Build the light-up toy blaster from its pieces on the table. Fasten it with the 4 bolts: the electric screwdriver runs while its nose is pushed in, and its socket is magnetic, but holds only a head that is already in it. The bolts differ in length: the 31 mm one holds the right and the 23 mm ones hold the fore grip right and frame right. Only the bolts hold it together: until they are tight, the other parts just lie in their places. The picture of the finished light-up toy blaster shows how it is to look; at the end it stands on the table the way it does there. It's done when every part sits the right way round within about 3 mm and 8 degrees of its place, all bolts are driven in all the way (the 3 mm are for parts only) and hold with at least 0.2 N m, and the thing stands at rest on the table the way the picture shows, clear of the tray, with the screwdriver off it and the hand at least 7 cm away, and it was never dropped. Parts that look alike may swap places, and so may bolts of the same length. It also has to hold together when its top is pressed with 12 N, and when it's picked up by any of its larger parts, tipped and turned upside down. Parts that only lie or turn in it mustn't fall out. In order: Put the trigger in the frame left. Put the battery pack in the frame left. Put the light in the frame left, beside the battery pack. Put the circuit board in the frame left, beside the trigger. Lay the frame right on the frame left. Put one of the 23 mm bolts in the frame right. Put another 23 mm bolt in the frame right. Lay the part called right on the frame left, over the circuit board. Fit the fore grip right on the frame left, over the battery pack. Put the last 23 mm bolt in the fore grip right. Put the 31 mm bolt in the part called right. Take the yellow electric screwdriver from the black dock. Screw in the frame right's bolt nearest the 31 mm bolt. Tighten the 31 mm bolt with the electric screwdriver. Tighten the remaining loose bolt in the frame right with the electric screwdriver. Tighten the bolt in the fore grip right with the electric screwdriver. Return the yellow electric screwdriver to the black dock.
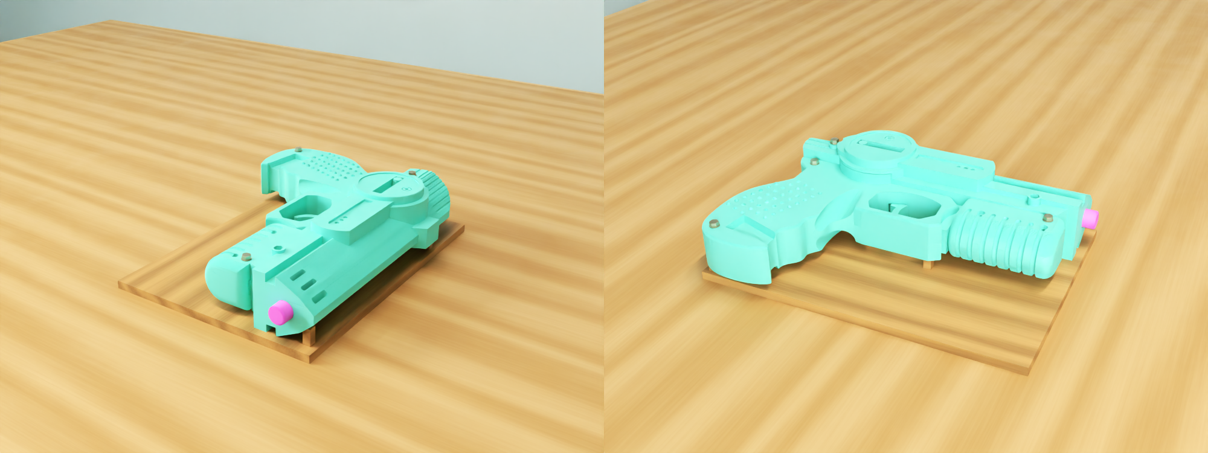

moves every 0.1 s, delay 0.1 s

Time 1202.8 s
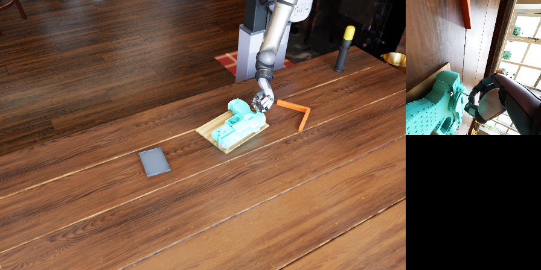C542 R550702510441568456561502421000t515534590i516545592m505538553r492536547e581604578

hold
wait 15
Ri500496497
hold
hold
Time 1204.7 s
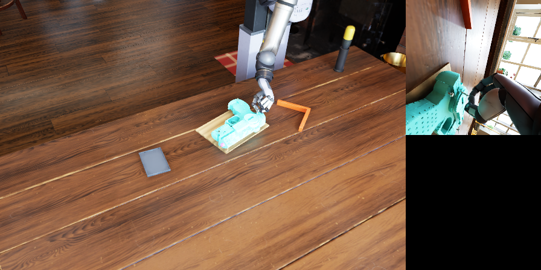C542 R551702510441568456561502421000t515534590i516545592m505538553r492536547e581604578

hold
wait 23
Ri501497498
hold
hold
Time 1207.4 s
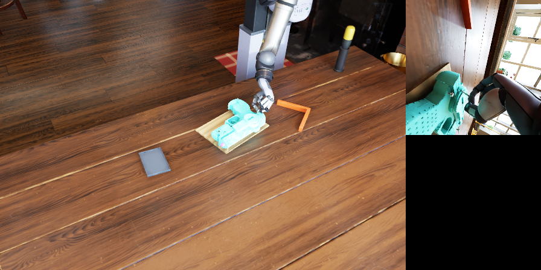C542 R551702510441568456561502421000t515534590i516545591m505538553r492536547e581604578

Rt501504498
Ri500496498
hold
hold
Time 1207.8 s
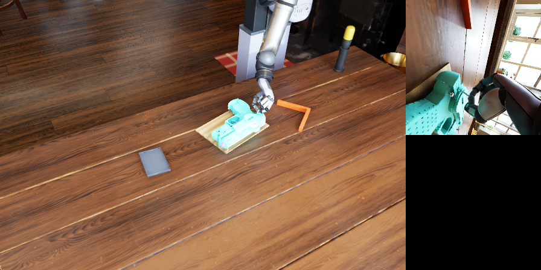C542 R551702510441568456561502421000t515535590i516545591m505538553r492536547e581604578

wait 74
R500499500500500499500
R500500499500501498500
R500500499500501497500
hold
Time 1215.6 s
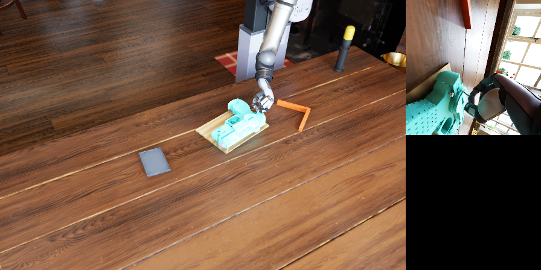C542 R550703510441568456561501421000t515534590i516545591m505538553r492536547e580604578

R501500500
hold
R500501501
R500500501
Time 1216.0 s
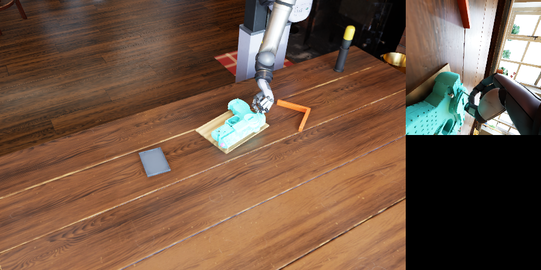C542 R551703510443569457560500420000t515534590i516545591m505538553r492536547e579604577

Rt500504498
hold
hold
hold
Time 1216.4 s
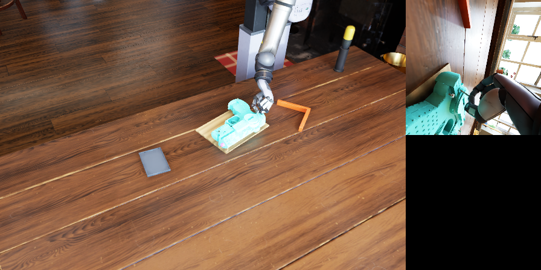C542 R550703510443570457560500420000t515534590i516545591m505538553r492536547e579604577

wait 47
R500498502501499500500
R501499502
hold
hold
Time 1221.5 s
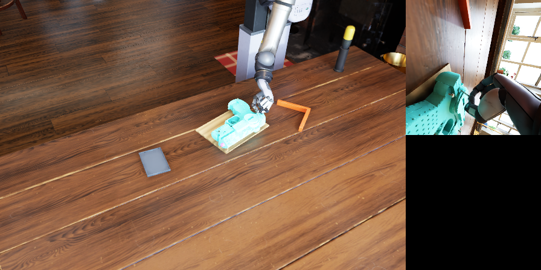C542 R550703510443570457561501421000t515535590i516545591m505538553r492536547e579604578

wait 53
R501500501
hold
hold
hold
hold
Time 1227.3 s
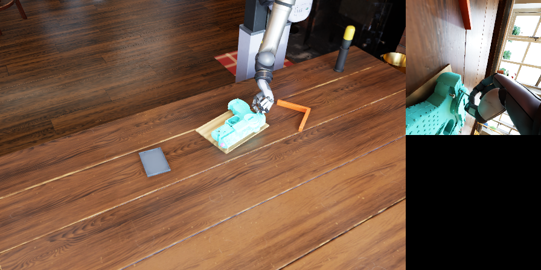C542 R551704510443570457561501421000t515535590i516545591m505538553r492536547e579604577

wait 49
R500499501499500501500
R500499501498500502500
R501499501497500504500
R502499501496500505500
R502499502496500506500
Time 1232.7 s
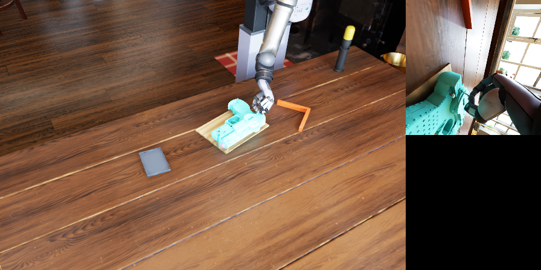C542 R551703510441567455561501421000t515535590i516545591m505538553r492536547e581605577

R502499502495500506500
R501499502495500506500
R501499502496500506500
hold
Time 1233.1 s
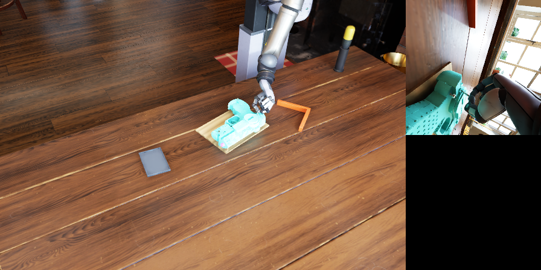C542 R551703510436560452561501421000t515535590i516545591m505538553r492536547e586608577

R501499501
hold
hold
hold
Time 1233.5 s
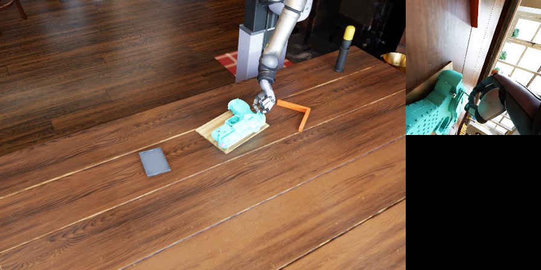C542 R551703510435558451561502421000t515535590i516545591m505538553r492536547e589609577

hold
hold
hold
hold
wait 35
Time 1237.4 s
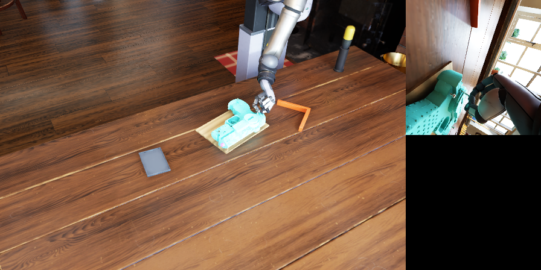C542 R551703510435558451561502421000t515535590i516545591m505538553r492536547e589609577

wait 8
R501499501499500501500
R502499502497500503500
R502499502496500505500
R502500502496500506500
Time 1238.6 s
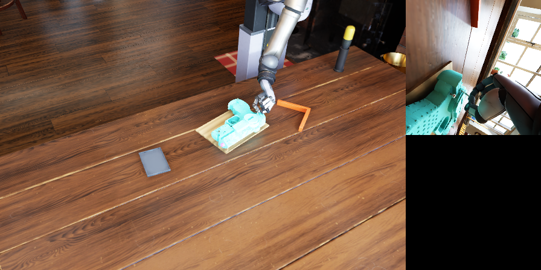C542 R551703510434557450561501421000t515535590i516545591m505538553r492536547e590610577

R502500502496500506500
R502500502496500506500
R502500502496500505500
R502499502496500506500
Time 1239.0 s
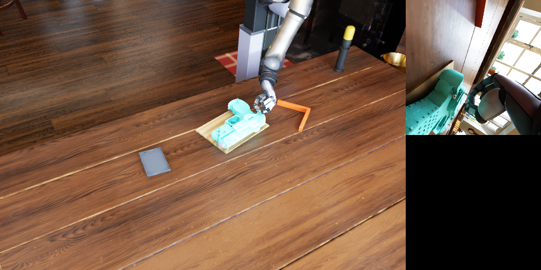C542 R551703510430549448561502421000t515535590i516545591m505538553r492536547e595613576

R501499502496500505500
R501499502
hold
hold
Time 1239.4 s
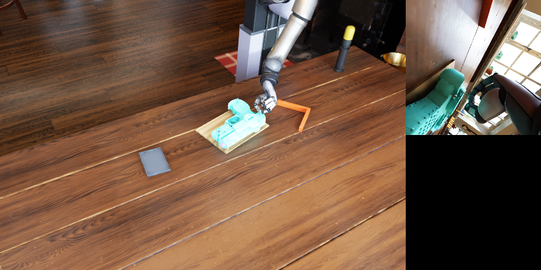C542 R552703511428543446561502421000t515535590i516545591m505538553r492536547e598616576

hold
hold
hold
hold
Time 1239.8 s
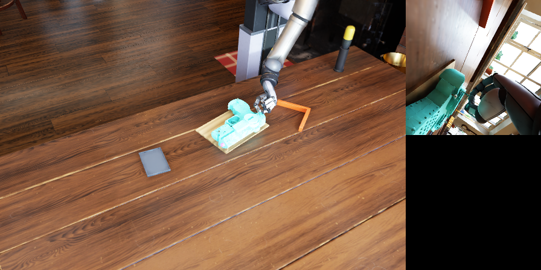C542 R552703511428543446561502421000t515535590i516545591m505538553r492536547e598616576

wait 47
R501499501499500501500
R501500501498500503500
R502501501497500505500
R502501501496500505500
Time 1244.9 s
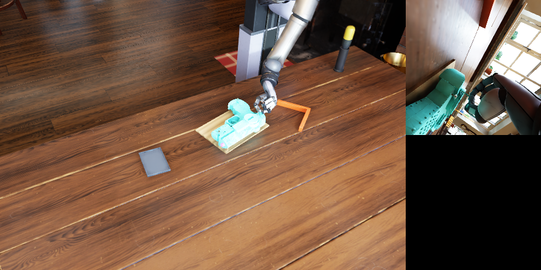C542 R552703511427541445561502421000t515535590i516545591m505538553r492536547e599617576

R502501502496500505500
R501501502497500504500
R502501502497500503500
R502501501498500503500
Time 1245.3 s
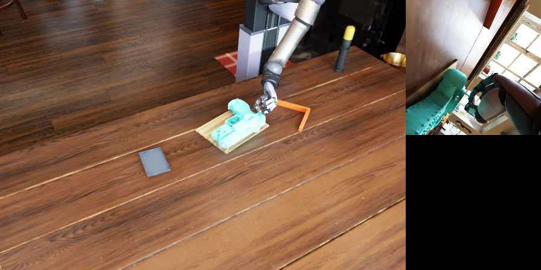C542 R552703511425535444561502421000t515535590i516545591m505538553r492536547e602620576

hold
R501501501499500502500
R501501501
R501501501499500501500
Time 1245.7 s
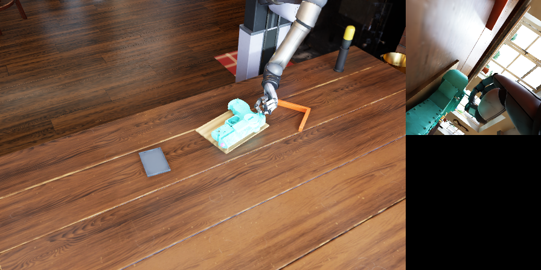C542 R552704511424531443561502421000t514535590i516545592m505538553r492536547e603622576

R501500501
hold
hold
hold
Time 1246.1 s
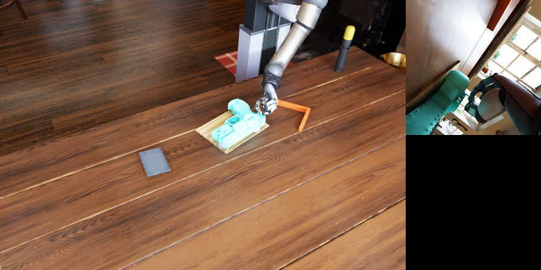C542 R552704511424530443561502421000t514535590i516545592m505538553r492536547e603623576

hold
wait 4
Rt501503498
hold
hold
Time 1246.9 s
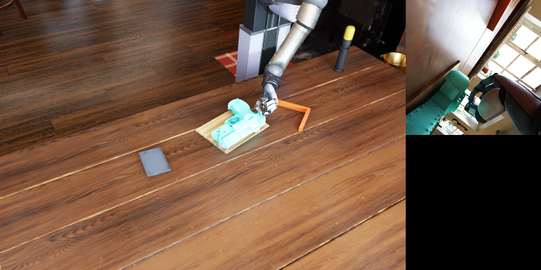C542 R552704511424530443561502421000t514535590i516545592m505538553r492536547e603623576

hold
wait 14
Ri501496497
hold
hold
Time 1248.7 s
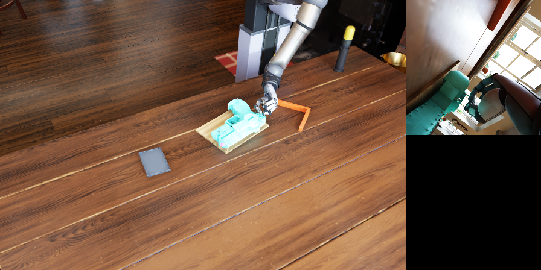C542 R552704511424530443561502420000t515534590i516545591m505538553r492536547e603623576

hold
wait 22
Rt501503499i501497498
Rt500501500i500499500
Rt500499500i500501500
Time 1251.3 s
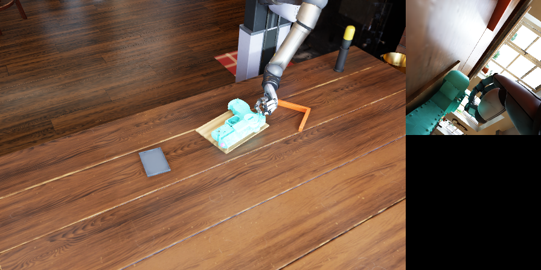C542 R552704511424530443561502420000t515534590i516545591m505538553r492536547e603623576

Rt500497500i500502500
Rt500496500i500504500
Rt500495500i499506500m500499503r500499503
Rt500496500m500499506r500499504
